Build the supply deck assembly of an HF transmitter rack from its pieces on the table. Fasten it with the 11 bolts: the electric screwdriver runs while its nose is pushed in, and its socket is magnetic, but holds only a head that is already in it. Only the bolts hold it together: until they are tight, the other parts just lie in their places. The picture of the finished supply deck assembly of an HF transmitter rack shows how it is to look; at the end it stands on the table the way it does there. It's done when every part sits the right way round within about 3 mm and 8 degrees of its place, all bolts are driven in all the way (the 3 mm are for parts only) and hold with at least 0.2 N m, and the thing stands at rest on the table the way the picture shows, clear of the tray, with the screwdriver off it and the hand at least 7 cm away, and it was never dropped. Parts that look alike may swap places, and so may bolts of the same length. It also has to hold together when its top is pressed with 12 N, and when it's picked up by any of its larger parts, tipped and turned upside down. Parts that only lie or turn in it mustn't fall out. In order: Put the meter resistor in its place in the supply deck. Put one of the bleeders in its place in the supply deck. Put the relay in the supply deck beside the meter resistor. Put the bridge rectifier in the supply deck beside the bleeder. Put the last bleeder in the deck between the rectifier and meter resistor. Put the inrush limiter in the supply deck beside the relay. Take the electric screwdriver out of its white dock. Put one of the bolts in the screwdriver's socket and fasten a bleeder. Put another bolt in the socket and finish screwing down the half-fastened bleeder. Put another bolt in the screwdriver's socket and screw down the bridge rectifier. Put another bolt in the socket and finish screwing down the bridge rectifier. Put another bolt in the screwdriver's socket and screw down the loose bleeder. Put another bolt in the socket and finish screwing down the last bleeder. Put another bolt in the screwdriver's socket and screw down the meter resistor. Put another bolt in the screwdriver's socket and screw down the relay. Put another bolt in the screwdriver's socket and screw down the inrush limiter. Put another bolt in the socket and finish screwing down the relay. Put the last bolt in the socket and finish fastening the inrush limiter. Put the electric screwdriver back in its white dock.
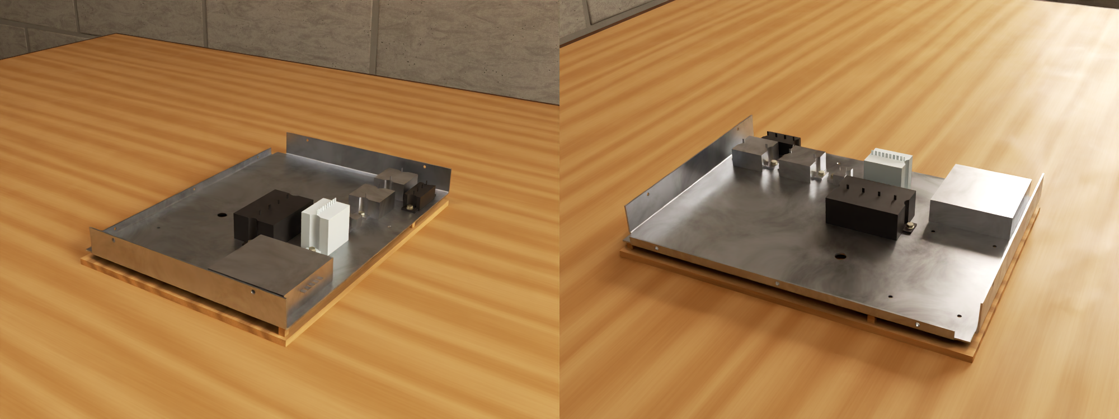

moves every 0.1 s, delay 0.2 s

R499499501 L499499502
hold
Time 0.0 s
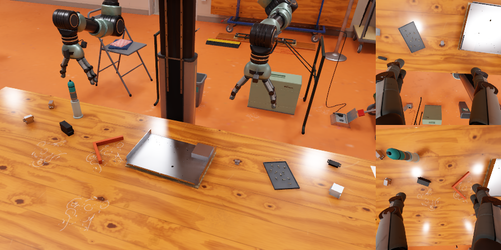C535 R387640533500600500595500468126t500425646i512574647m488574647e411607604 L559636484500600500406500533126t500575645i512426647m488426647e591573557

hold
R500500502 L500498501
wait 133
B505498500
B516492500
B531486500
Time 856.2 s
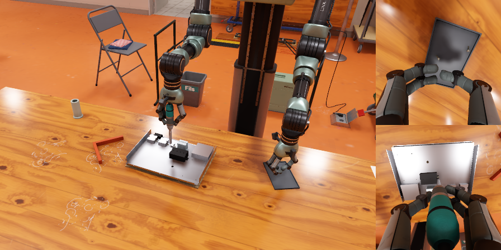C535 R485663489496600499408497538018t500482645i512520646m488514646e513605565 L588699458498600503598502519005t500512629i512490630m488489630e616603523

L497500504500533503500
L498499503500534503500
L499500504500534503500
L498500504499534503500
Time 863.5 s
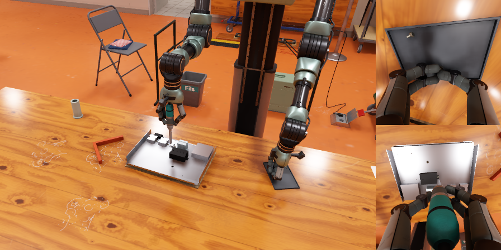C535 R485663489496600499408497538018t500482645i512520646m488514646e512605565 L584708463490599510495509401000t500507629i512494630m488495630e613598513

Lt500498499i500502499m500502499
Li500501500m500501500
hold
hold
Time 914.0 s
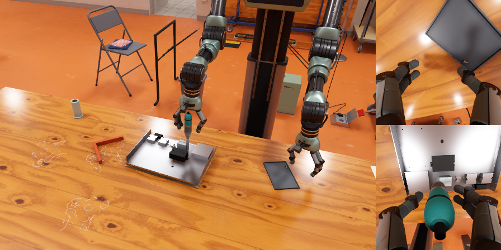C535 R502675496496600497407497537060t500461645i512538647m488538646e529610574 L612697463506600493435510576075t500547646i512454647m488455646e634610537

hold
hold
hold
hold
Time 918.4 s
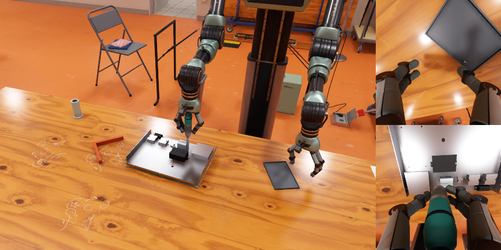C535 R502678496499600498407500537023t500480646i512521647m488519647e527609572 L612697463506600493435510576075t500547646i512454647m488455646e634610537

Rt500519490i500485493m500489494
R500499501t500525488i500479492m500483493
Rt500523489i500480492m500485494
Rt500524488i500478491m500484494
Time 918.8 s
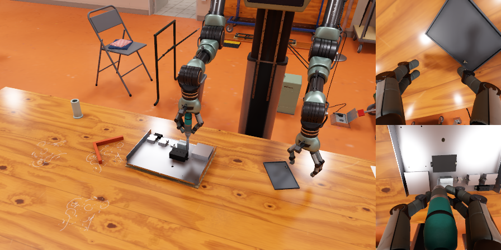C535 R502678496499600498407500537019t500482644i512520646m488516645e527609572 L612697462506600493435510576075t500547646i512454647m488455646e634610537

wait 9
R500497501
R500496501
R500494501m500485494
Ri500478491
hold
R501497502
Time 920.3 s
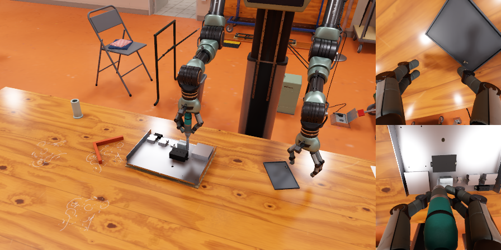C535 R502677496499600498407500537019t500482644i512520646m488515645e527609572 L612697462506600493435510576075t500547646i512454647m488455646e634610537

hold
hold
hold
hold
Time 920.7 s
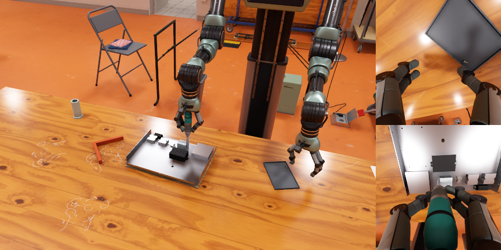C535 R502677496499600498407500537019t500482644i512520646m488515645e527609572 L612697463506600493435510576075t500547646i512454647m488455646e634610537

Rt500524489
hold
Ri500477491
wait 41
Ri500477490
R500496501 L501502502
R500492501 L501506503
R500490501 L501508504
R501490501 L501508504
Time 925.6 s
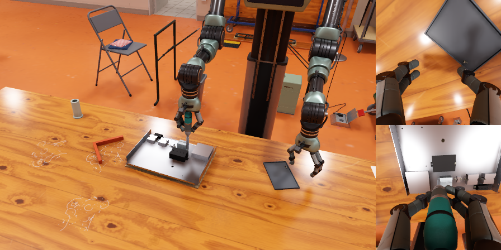C535 R502675496499600498407500537019t500482644i512520646m488515645e527609572 L612698463506600493435510576075t500547646i512454647m488455646e634610537

R501491501 L498506503
R501491501 L495504502
R500491501 L493502501
R500491501 L492501501
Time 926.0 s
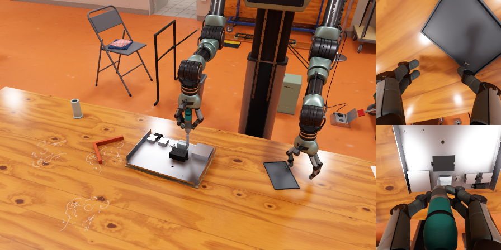C535 R502673496499600498407500537019t500482644i512520646m488515645e527609573 L611701464506600493435510576075t500547646i512454647m488455646e634609536

R501491501 L491501501e493496493
R501490501 L490501501
R501491501 L492499501
R500491501 L494495500
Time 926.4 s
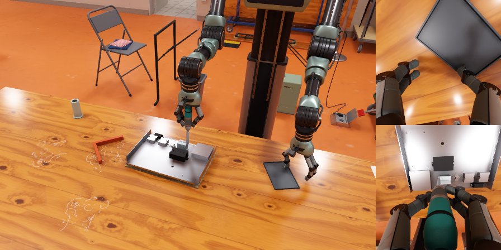C535 R502669496499600498407500537019t500482644i512520646m488515645e528610573 L607703464506600493435510576075t500547646i512454647m488455646e631608533

R500491501 L498493501
R500490502 L500490502
R501490501 L502489502
R501491501 L502489502
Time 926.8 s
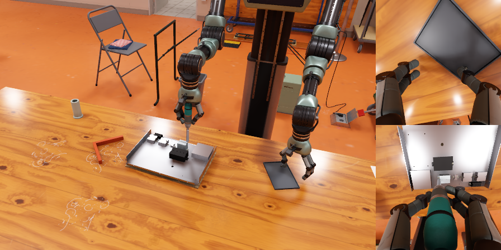C535 R502666496499600498407500537019t500482644i512520646m488515645e528610573 L605700463506600493435510576075t500547646i512454647m488455646e630608534

R501493501 L502492502
hold
R500498501
hold
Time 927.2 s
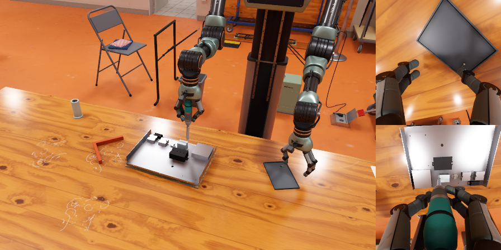C535 R502664496499600498407500537019t500482644i512520646m488515645e528610573 L606697464506600493435510576075t500547646i512454647m488455646e631609537

hold
Ri500476490
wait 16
Rm500486495
hold
hold
hold
hold
Rt500523489 L499499502500499500500t500495495i500506494m500506494
L496500506501494500500t500490490i500512486m500512485
L493501511502489500500t500488485i500513485m500513485
L489503517503483500500t500489488i500511490m500511490
